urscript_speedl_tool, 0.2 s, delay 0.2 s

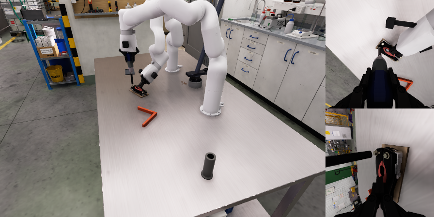R -147 590 1167, -61 59 -53, 45 81 39, 0. L -213 411 1186, 0 100 0, 98 -1 -21, 34. Camera 645, 0 56 83, 100 0 0

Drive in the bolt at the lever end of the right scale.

speedl(in_tool([0.000, 0.000, 0.000, 0.00, 0.00, 0.00]), a=5) # right
rq_move(255) # right
speedl(in_tool([0.000, 0.000, 0.000, 0.00, 0.00, 0.00]), a=5) # left
rq_move(255) # left
